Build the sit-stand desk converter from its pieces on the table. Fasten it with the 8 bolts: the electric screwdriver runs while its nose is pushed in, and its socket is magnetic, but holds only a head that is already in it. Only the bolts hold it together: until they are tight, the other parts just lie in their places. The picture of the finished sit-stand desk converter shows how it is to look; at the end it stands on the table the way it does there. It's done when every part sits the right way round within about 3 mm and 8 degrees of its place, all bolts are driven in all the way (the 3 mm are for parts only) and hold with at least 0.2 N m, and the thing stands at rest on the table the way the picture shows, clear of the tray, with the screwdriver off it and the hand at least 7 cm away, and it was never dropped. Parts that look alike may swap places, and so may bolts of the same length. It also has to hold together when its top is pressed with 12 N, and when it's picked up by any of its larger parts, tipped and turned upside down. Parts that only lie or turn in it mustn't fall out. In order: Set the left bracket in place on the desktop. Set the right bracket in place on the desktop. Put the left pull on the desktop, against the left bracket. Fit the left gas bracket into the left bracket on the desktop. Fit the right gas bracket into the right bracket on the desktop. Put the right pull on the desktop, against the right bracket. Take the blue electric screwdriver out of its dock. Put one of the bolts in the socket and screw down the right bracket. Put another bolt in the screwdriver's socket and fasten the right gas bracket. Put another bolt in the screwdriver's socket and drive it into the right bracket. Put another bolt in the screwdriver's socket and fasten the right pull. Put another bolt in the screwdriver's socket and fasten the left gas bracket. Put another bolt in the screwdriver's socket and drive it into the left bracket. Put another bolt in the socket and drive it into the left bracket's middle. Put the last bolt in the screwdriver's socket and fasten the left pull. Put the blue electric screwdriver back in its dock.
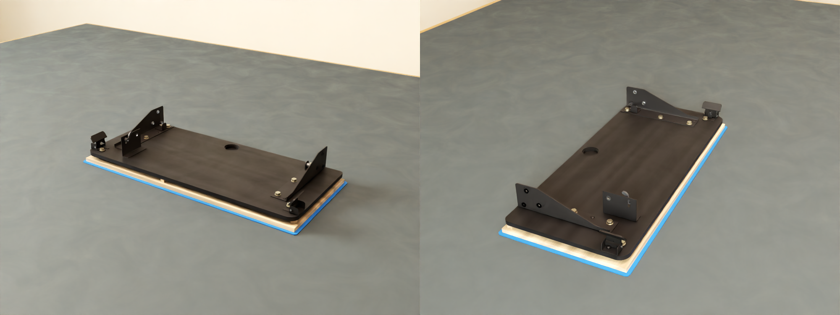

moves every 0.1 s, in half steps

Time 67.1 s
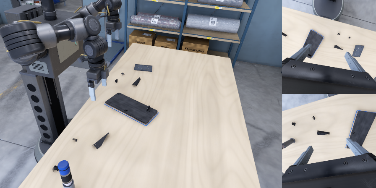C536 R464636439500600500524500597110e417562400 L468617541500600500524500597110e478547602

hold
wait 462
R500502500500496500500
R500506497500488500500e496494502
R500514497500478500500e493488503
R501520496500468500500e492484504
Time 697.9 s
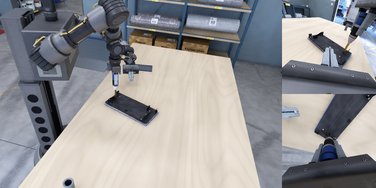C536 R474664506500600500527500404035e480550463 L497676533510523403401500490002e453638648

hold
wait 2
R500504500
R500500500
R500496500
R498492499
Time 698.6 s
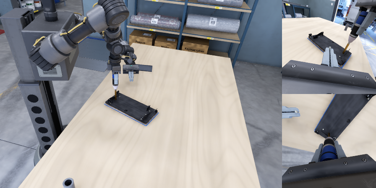C536 R474663506500600500527500404035e479550462 L497676533510523403401500490002e453638648

R498492499
R500488500 L500498500498500499500
hold
hold
hold
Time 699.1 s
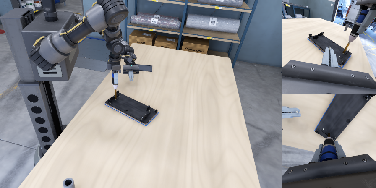C536 R474662506500600500527500404035e479549461 L497676533510522403401500490002e453638648

hold
hold
hold
hold
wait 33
R500492500
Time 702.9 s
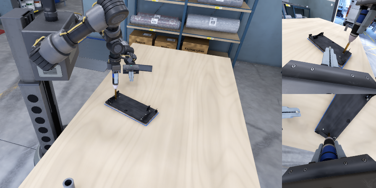C536 R474662506500600500527500404035e479549461 L497676533510522403401500490002e453638648

R500486500
R500478500
R499470502
R502462504500504500500e479470495
R504458508500512500500
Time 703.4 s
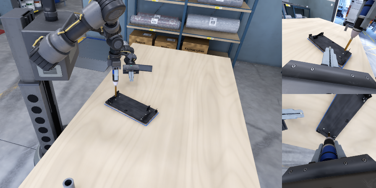C536 R475655507500600500525500403035e476544460 L497676533510522403401500490002e453638648

R511456515500522500500
R516458522500532500500
R525460530500542500500 L500500500
R529464535500550500500
R532466541500556500500e491492523
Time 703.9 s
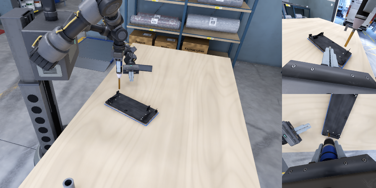C536 R480645514500600500490500401035e472540461 L497676533510522403401500490002e453638648

R531466542500558500500
R533466543500560500500
R534466542500560500500
R532466541501558498500
R532466541501558498500e494500533
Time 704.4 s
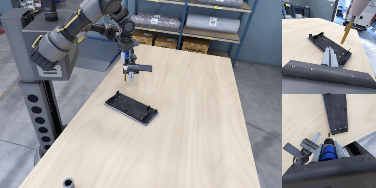C536 R489637525500600500441500419035e471540468 L498676533510522403401500490002e453638648

R531468542500558500500
R531472539500556500500
R527480534500550500500
R522490528501540498500
R514498518500528500500
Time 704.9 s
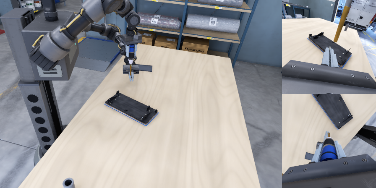C536 R495632533500600500414500450035e471542476 L498676533510522403401500490002e453638648

R509504511500518500500
R504506505
R500506503
R500502500
hold
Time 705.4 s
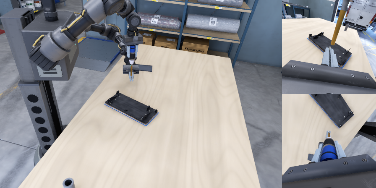C536 R497634535500600500410500457035e472544478 L497676533510522403401500490002e453638648

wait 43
R500500497
R501504496
R502508494
R503510492
R503510492
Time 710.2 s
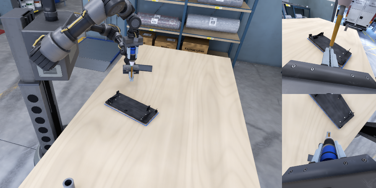C536 R497636533500600500410500457035e473544477 L497676533510522403401500490002e453638648

R502508494
R501506496
R500504497
R498504499
hold
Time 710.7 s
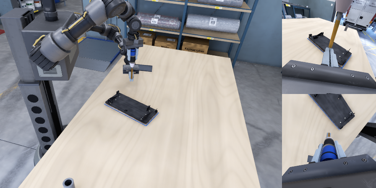C536 R497638533500600500410500457035e475546476 L497676533510522403401500490002e453638648

R500500500
R503498500
R502498501e495494506
R499498502
R496498502500500497500
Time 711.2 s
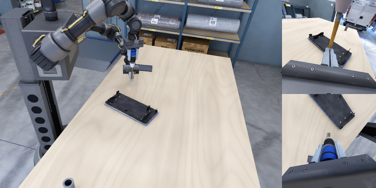C536 R498639533499600500410500457035e474545477 L498676533510522403401500490002e453638648

R496498499
hold
R501498496
R501500498
R500500500500496500500
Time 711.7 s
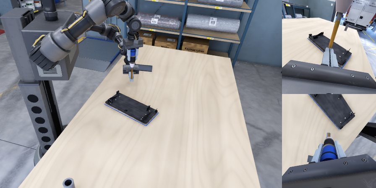C536 R497639532500600500410500457035e474545476 L497676533510522403401500490002e453638648

R499500502498470499500
R499500502500436500500
R500500500500416500500
R500500500500412500500e483484510
R500500500501412498500
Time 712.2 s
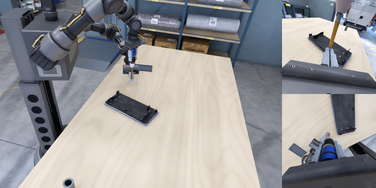C536 R498639533500600500444500417035e472543478 L497676533510522403401500490002e453638648

R500500500501412498500
R500500500501412498500
R500498500500416500500e482486512
R500500500500430500500
R499500502500448500500e499500502
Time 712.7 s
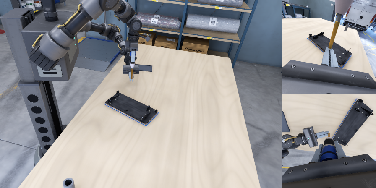C536 R498639533499600500519500402035e468540481 L497676533510522403401500490002e453638648

R498498499501472498500
hold
R501500498
hold
hold
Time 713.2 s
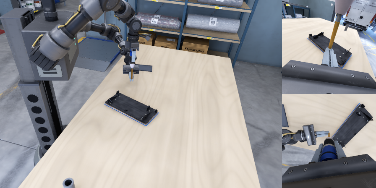C536 R498639533500600500527500404035e469540480 L498676533510522403401500490001e453638648

hold
hold
R498498499
hold
hold
hold
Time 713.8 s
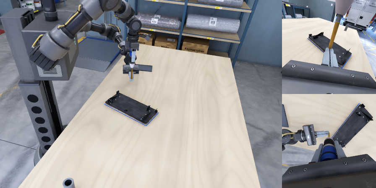C536 R497639533500600500526500404035e469540480 L497676533510522403401500490001e453638648

hold
hold
hold
hold
hold
R500498500
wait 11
L498500499500500500514
L498500499500500500513
hold
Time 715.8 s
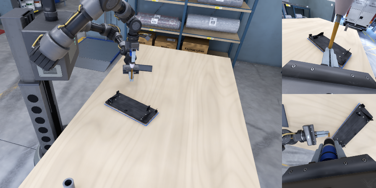C536 R498639533500600500526500404035e469540480 L497676533510522403401500490009e453638648

hold
hold
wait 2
R500494500 L499498504
R498492499 L499496509
R494490498 L499494519
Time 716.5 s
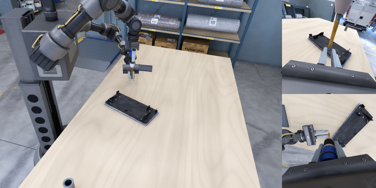C536 R498639533500600501526501404035e468540480 L497676534510522403401500490014e453638649

R487488493 L496494526
R475494487 L495492538504500501500
R461504479 L491490547509500501500
R445520468 L485486556519500501500
R435534461 L478488561529500504500
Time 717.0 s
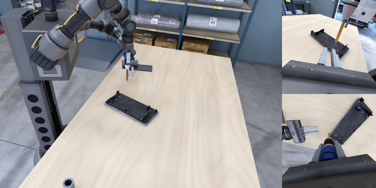C536 R488641527501600501526500404035e468538475 L495673545510531406401500490014e448632656

R433544459499500502500 L471486568541500505500
R443546466 L466486572548502505500
R458540477 L462486576555502505500
R472534487 L462486581558500505500
R487524493 L462484584560500506500e501404506
